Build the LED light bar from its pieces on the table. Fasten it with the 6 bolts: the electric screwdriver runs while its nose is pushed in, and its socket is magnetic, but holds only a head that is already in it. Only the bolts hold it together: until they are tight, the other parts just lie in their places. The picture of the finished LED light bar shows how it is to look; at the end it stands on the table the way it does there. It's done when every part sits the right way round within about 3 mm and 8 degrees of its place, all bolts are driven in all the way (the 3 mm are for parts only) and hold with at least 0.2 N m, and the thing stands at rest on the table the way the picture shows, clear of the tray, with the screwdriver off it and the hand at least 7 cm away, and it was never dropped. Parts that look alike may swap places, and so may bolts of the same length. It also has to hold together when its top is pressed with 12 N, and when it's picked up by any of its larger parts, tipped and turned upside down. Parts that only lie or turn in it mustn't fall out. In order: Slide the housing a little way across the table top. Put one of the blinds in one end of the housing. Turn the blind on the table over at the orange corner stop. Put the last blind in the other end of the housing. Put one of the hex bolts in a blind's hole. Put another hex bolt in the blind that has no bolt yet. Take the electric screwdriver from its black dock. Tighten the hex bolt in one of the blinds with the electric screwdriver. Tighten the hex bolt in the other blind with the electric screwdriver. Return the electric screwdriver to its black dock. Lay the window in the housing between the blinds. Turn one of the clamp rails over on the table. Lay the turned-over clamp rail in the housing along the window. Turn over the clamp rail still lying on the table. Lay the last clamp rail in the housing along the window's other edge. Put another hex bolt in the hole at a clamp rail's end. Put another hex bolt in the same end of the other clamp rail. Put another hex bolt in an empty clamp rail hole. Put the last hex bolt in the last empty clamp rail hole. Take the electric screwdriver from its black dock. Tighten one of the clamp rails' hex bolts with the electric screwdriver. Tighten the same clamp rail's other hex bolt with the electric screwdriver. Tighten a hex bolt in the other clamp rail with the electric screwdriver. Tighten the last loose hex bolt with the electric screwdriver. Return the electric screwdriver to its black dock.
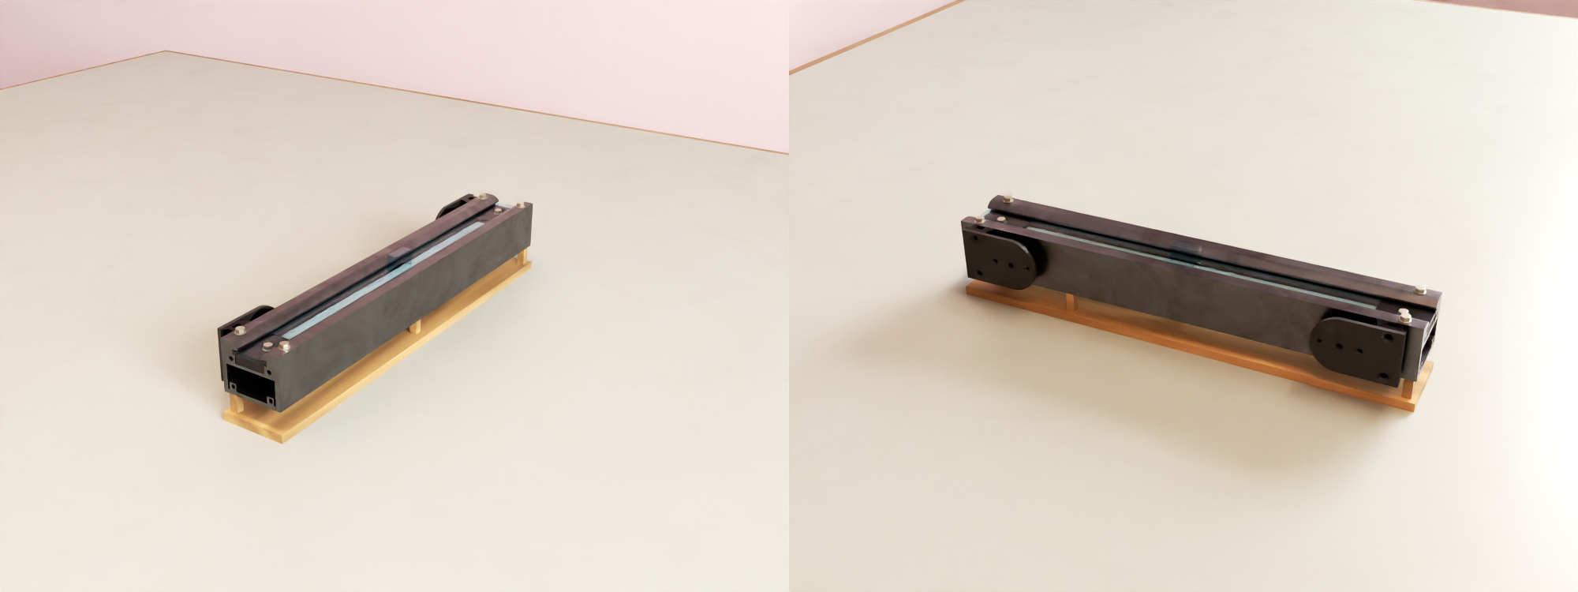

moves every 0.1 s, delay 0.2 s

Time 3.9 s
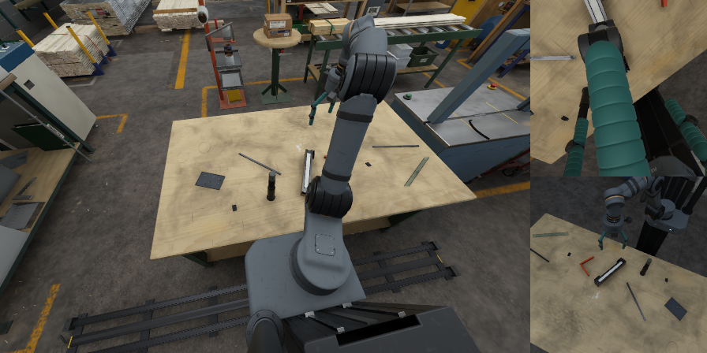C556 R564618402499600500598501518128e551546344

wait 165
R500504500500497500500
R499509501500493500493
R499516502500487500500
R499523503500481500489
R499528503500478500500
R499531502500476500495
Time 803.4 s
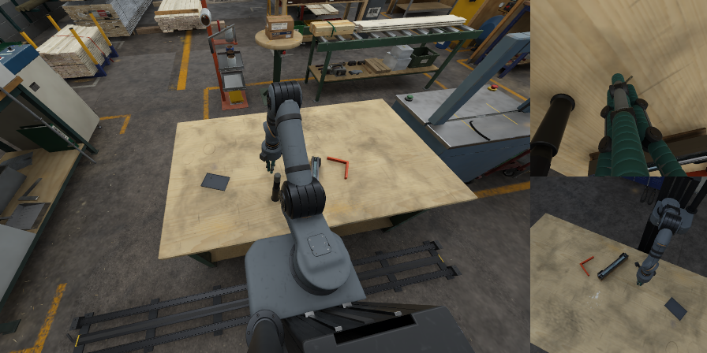C556 R507698398499600499470500595010e512572370

hold
hold
hold
hold
hold
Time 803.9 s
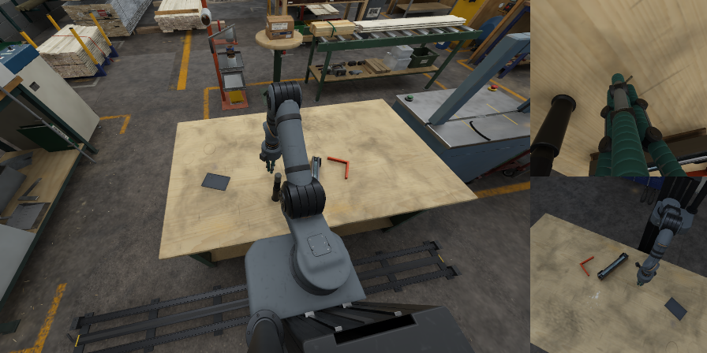C556 R507697398500600500470500595010e513572370

hold
hold
hold
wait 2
R505499497498499498500
R511498493495499497500
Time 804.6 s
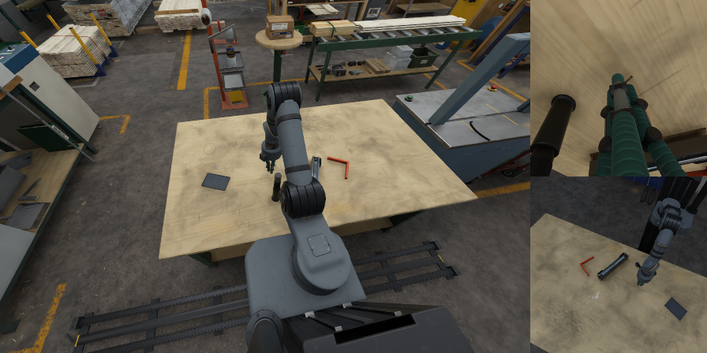C556 R507697398500600500470500595010e513572370

R519497487491498494500
R528495480486496491500
R534494476483495489500
R538493473481495488500
R540492472479495487500
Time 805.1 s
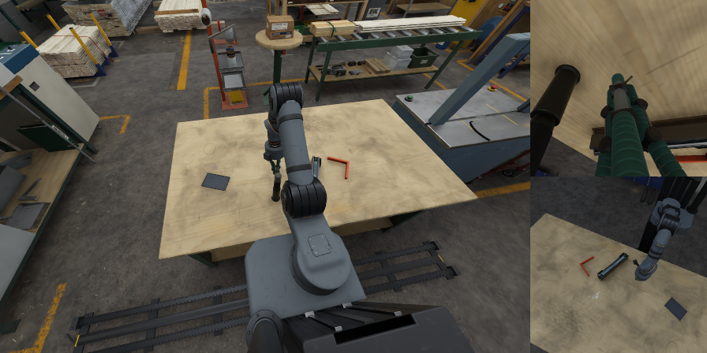C556 R517695391511598483466519592009e514574371

R541491471478495487500
R541491472478495488500
R541490473478495488500
R540490472477495489500
R539489471477496489500
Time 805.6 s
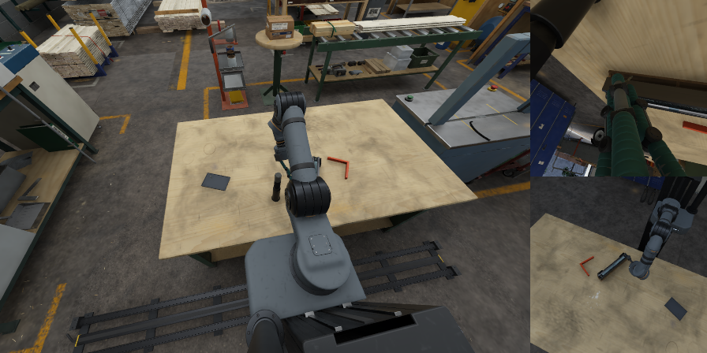C556 R537691378531583453467556576009e519584376

R539489471477496489500
R539489471477496489500
R536492473479497490500
R530497478481498492500
R520504485487498494500
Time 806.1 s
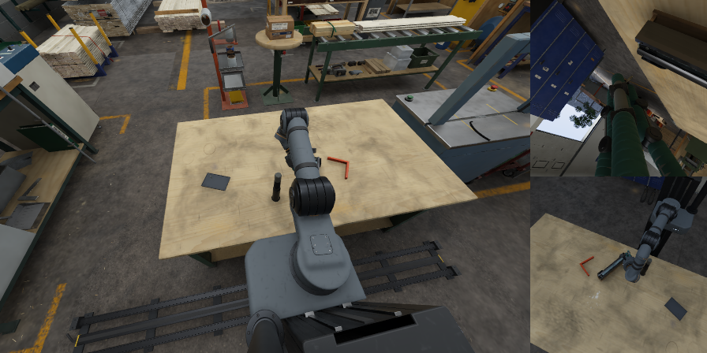C556 R560685361550546426477589540010e525601381

R511511492493499497500
R504509497497499499500
R501504499
hold
hold
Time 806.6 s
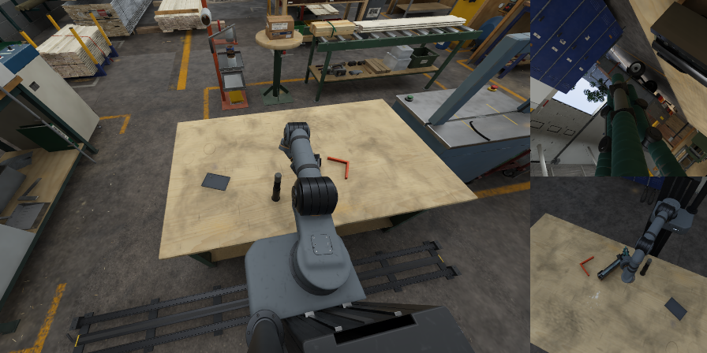C556 R568687356554529421483596524010e530617381

hold
R500500500
hold
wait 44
R500504500
R500509501
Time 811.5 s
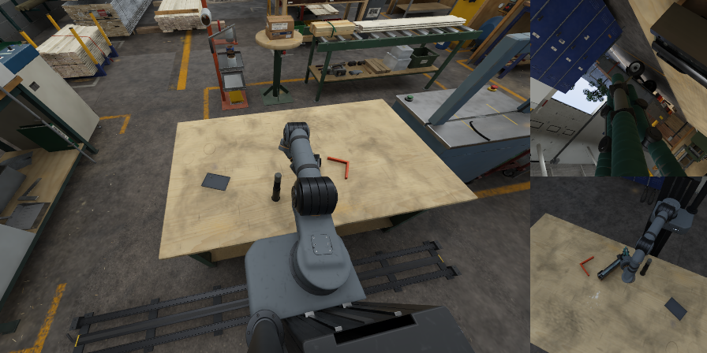C556 R567687356554530421483596524010e529617381

R500514502
R500517503
R501516502
R500512501
R500507501
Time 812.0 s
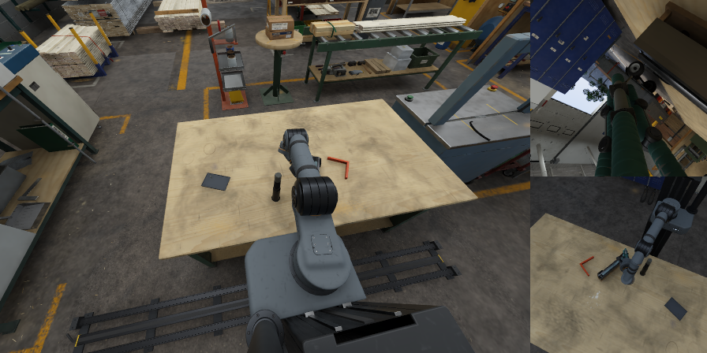C556 R567693357554529421483596524010e529624380

R500503501
hold
hold
hold
hold
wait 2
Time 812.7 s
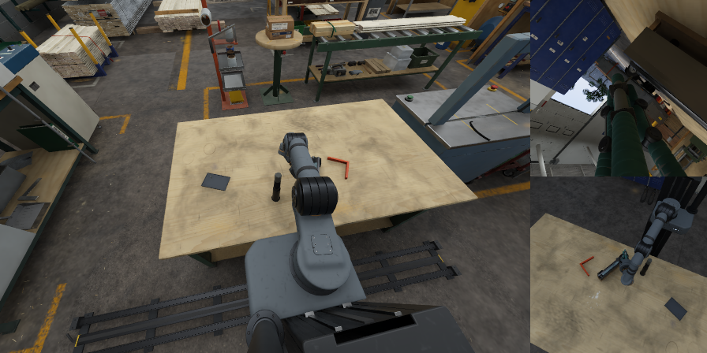C556 R567696357554530421483596524010e529628379

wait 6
R500501500
R500503500
R500503500
R500503500
R500503500
R500502500
R500501500
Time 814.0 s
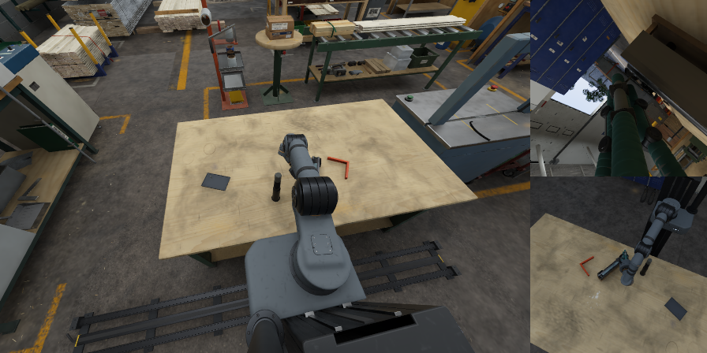C556 R567698357554530421483596524010e529630379

R500501500
hold
R501501500
hold
hold
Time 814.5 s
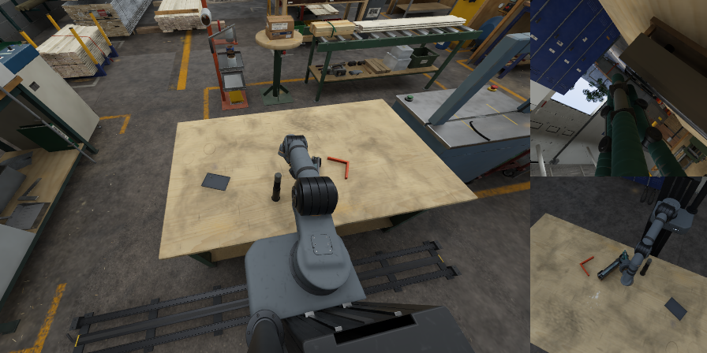C556 R567698357554530421483596524010e529631378

hold
hold
R500501500
hold
R500500500
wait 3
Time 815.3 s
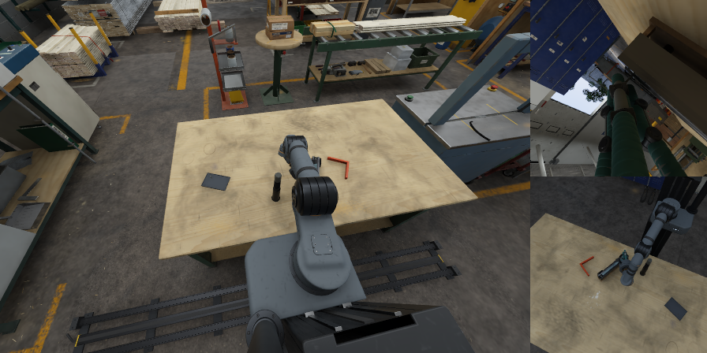C556 R568699357554530421483596524010e530631378

hold
hold
hold
hold
hold
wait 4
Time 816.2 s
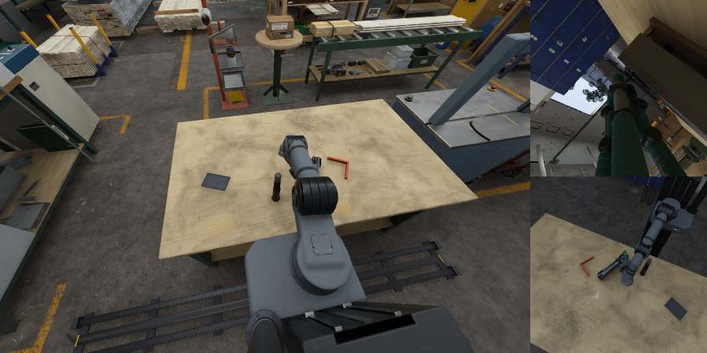C556 R568699357554530421483596524010e530631378

hold
hold
hold
R500499500
hold
R499499500
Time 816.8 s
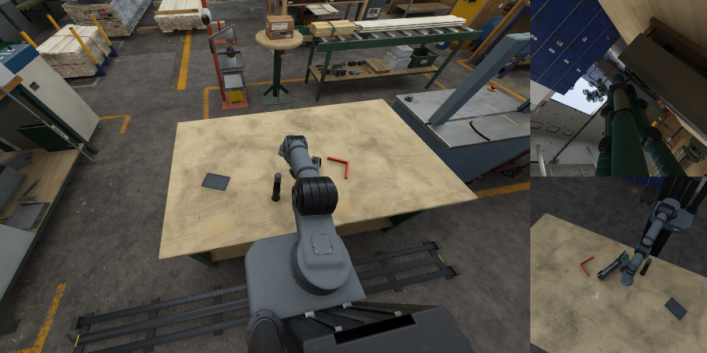C556 R568699357554530421483596524010e530631378

hold
R499500500
R500501500
R500501500
R500501500
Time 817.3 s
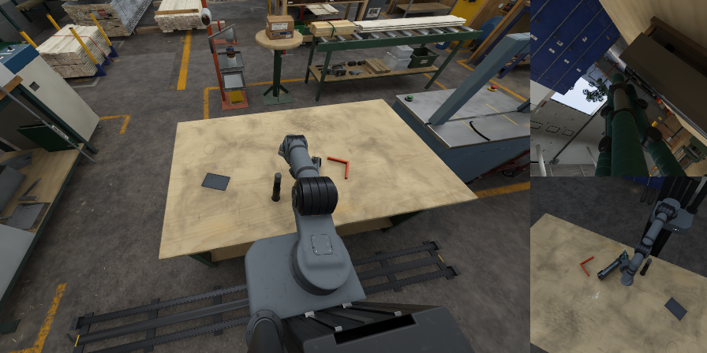C556 R567698357554530421483596524010e529630378

hold
hold
R500501500
hold
hold
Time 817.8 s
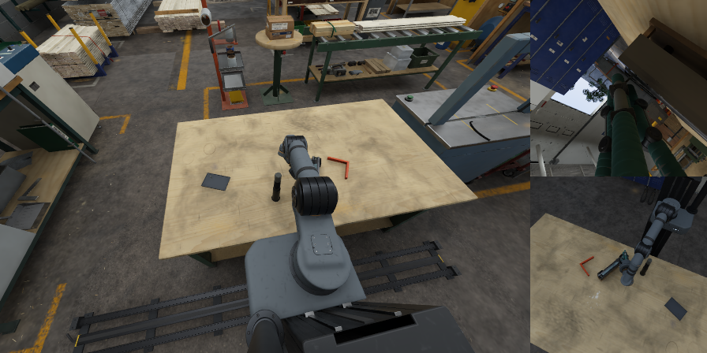C556 R567699357554530421483596524009e529631378

hold
hold
R500501500
hold
R500501500
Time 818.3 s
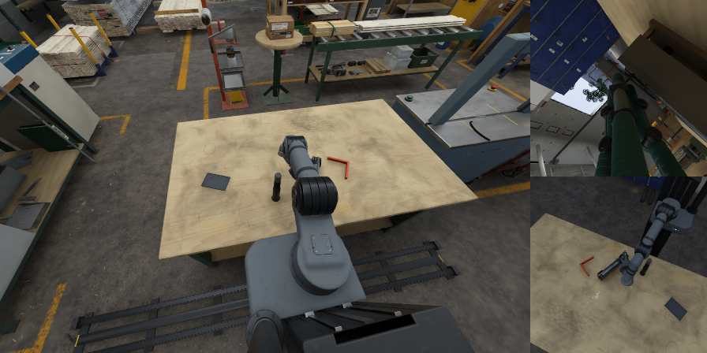C556 R567699357554530421483596524009e529631378

hold
R500501500
hold
R500501500
hold
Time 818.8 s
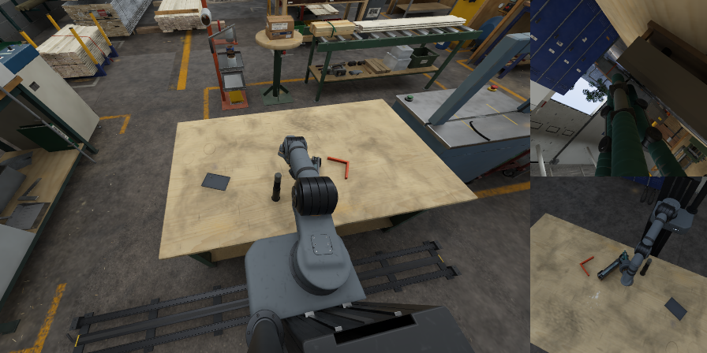C556 R567699357554530421483596524009e529632378

hold
hold
hold
hold
hold
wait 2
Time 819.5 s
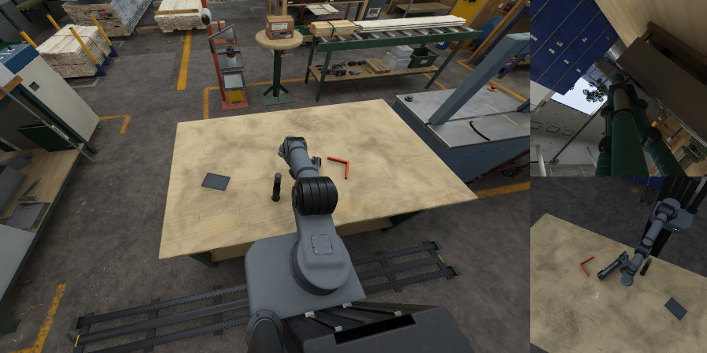C556 R567700357554530421483596524009e529632378

hold
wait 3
R500500500500500500504
hold
hold
hold
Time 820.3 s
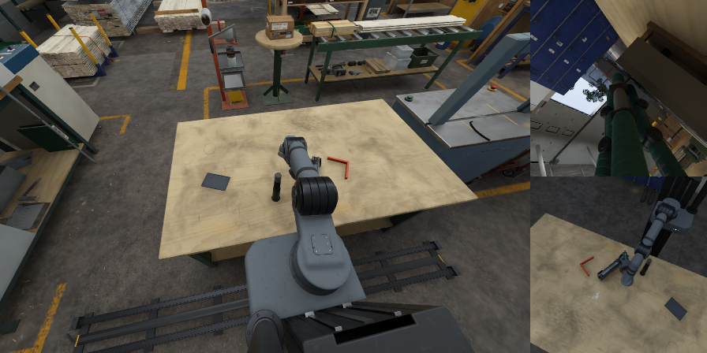C556 R567700357554530421483596524014e529632378

hold
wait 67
R499498502
R497496506
R495491508
R494482507
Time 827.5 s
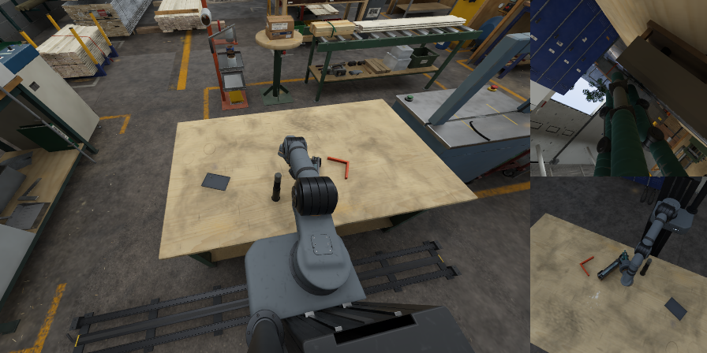C556 R567699358554530421483596524014e529632378

R493473508502501499500
R489467511506501497500
R484470513512503495500
R479482516518505494500
R476493517521506493503
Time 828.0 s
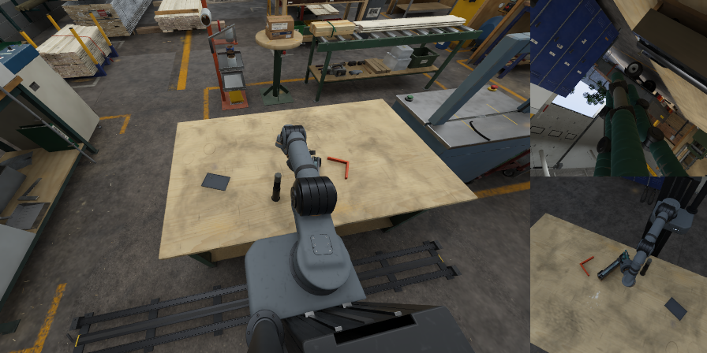C556 R562687363554534423486594531014e526620381

R476500518522507492500
R476502518523508493500
R476502518523509494495
R475502518523510494494
R475501518523511495500
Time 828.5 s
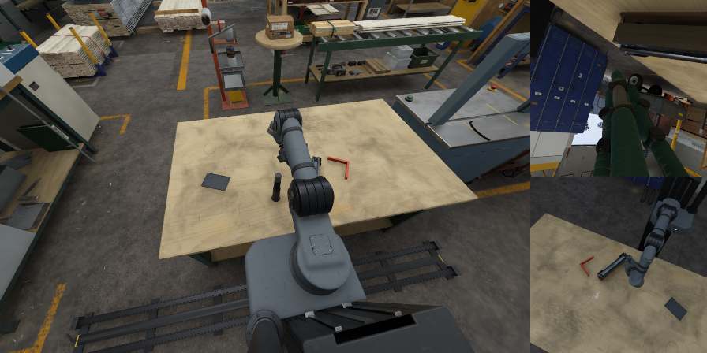C556 R550684372551556435504574567017e519601380

R475501519522512496500
R476500518522512497500
R477501517522512497500
R475501518522513498500
R474501518521514499503
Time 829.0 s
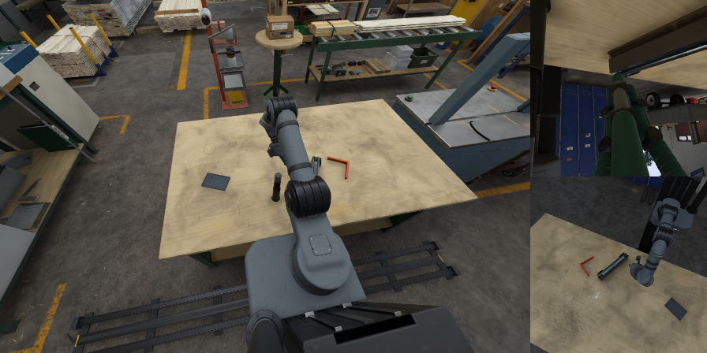C556 R536685382545576453526539588010e513588377

R475501519521514500500
R476500519521515500497
R476499519520515501500
R476499519520515502500
R476500519520516503500
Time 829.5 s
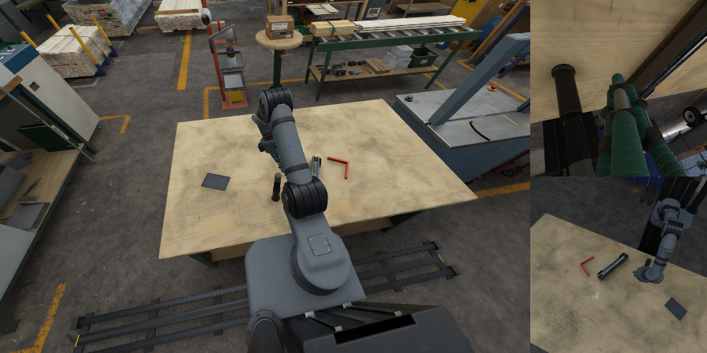C556 R523685392537589475551503586007e507578371

R476501518519516504500
R476501517519516505500
R476501517519516506500
R476500518518517507503
R476500518518517508503
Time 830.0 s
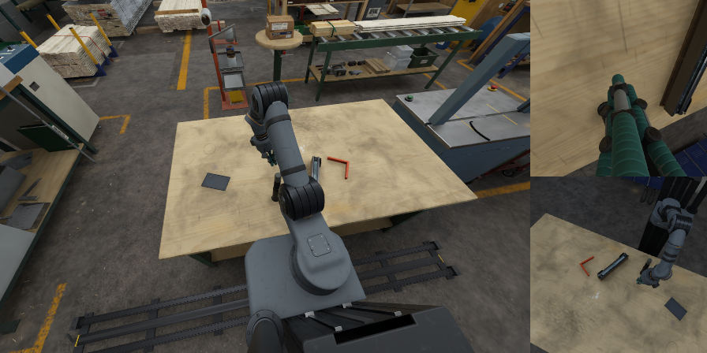C556 R511686401529596497572480567008e503571366

R477500519518516508500
R476499518517516509497
R475499517516516510500
R478500514513513509500
R485500510510509507500
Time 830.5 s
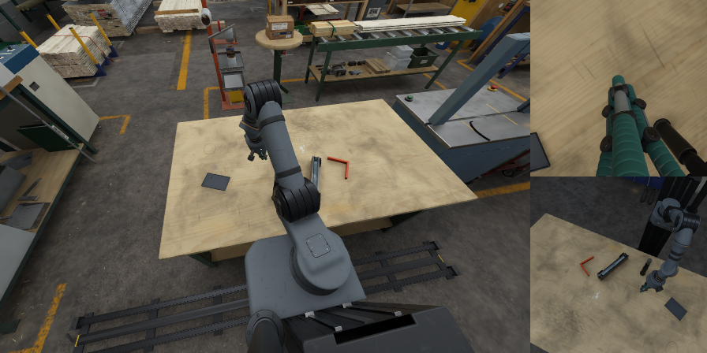C556 R496686412517595525592476529005e498568362

R492500507506506504500
R497499503503503502500
hold
hold
hold
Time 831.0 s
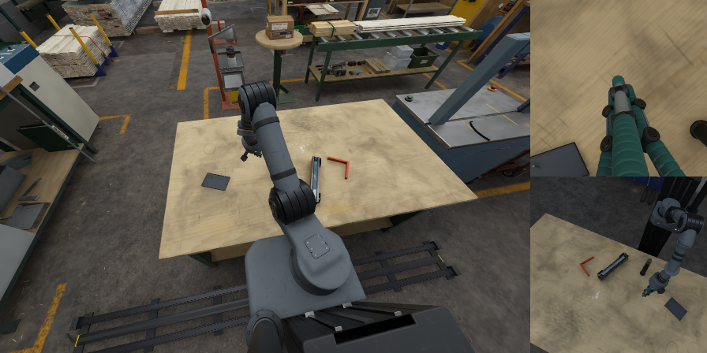C556 R491686416513593535597481515005e494568360

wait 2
B500505500
B500516500
B500528500
B500539500
B500548500
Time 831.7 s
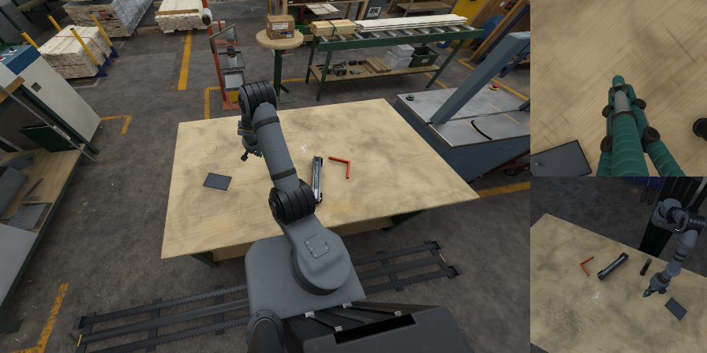C556 R490686416512593535597482515005e494568360

B500556500
B500561500
B500563501
B500564501
B500562500
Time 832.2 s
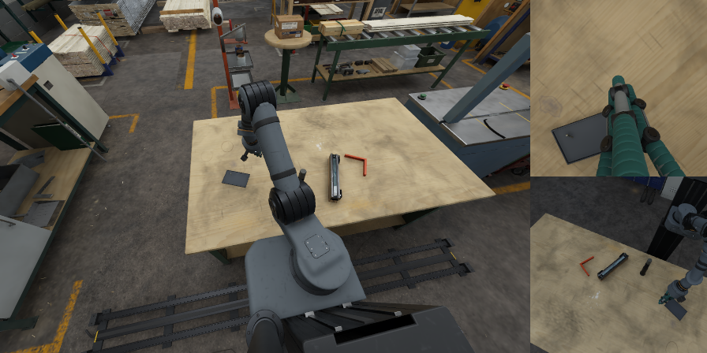C556 R491685416512593535597481515005e497568361

B500557500
B500551500
B500543500
B500533500
B500521500
